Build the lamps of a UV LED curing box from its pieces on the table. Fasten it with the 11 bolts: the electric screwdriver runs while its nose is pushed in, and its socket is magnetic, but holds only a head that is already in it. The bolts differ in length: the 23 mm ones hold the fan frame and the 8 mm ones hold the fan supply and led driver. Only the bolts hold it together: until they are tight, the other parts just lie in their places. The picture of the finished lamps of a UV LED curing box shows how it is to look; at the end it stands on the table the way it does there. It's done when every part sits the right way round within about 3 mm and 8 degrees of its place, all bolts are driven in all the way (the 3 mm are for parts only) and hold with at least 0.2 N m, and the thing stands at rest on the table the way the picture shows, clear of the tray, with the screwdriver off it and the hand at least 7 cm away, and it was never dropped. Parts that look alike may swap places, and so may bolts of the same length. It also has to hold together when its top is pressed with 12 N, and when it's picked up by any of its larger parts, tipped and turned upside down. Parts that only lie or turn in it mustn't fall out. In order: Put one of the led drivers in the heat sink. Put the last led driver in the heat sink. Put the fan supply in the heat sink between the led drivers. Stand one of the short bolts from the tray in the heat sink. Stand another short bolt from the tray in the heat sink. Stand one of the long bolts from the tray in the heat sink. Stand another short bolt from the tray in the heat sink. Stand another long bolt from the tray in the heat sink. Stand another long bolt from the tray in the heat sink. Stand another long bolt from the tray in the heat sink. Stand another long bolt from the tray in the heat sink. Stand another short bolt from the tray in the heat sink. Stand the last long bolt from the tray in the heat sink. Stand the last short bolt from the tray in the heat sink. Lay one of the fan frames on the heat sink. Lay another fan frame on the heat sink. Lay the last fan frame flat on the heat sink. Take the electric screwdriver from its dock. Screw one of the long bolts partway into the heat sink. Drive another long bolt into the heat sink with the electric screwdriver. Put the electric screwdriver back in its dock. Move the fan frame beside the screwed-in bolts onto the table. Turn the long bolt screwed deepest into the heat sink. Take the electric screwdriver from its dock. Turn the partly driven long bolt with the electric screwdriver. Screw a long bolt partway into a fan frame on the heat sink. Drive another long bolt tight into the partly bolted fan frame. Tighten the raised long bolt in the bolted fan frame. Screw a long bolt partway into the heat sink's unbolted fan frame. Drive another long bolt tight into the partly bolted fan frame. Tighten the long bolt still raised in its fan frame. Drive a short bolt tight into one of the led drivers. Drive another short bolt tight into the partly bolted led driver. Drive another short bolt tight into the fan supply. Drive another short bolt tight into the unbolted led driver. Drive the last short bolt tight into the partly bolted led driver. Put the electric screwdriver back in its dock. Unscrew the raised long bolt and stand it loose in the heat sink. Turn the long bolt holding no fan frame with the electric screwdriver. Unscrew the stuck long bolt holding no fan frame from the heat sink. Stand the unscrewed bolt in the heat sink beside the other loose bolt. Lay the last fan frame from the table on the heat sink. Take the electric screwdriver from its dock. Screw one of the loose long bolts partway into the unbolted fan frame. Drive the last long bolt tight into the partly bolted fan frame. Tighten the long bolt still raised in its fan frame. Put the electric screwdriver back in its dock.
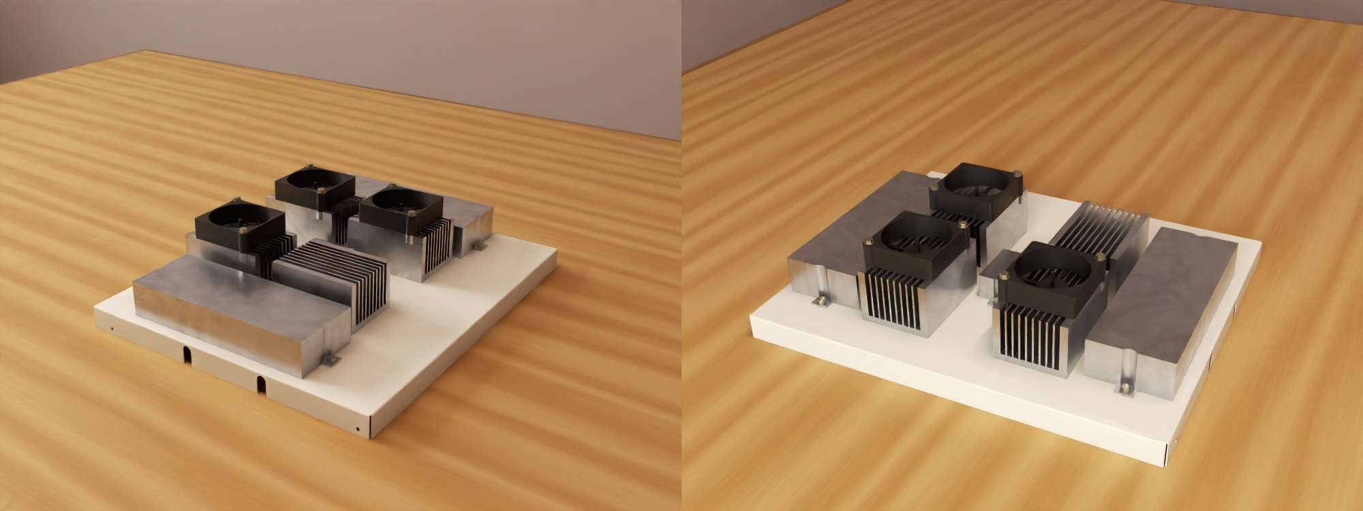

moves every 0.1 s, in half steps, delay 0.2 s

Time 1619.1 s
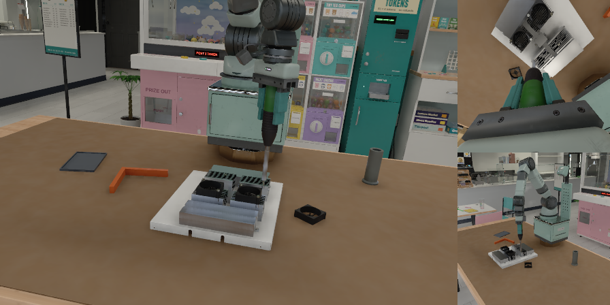C519 R526550456500600500433500574037e497433507

R500500500500488500500
R500498500500488500500
R500500500500488500500
R500500500500488500500
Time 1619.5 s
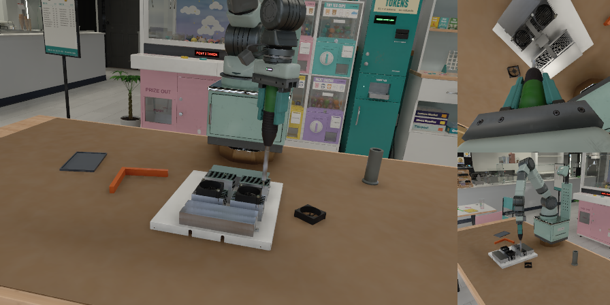C519 R526550456500600500427500568037e497434506

R500500500500488500500
R500500500500488500500
R500500500500486500500
R500500500500488500500
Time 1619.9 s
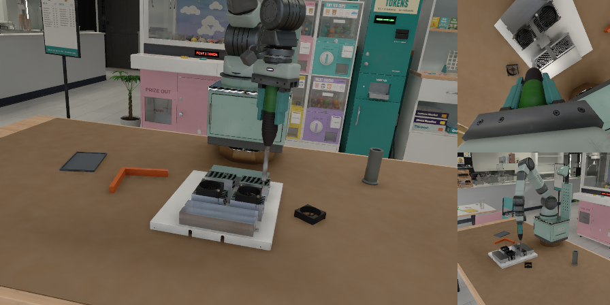C519 R526550456499600500421499562037e496434506

R500500500500488500500
R500498500500488500500
R500500500500488500500
R500500500500488500500
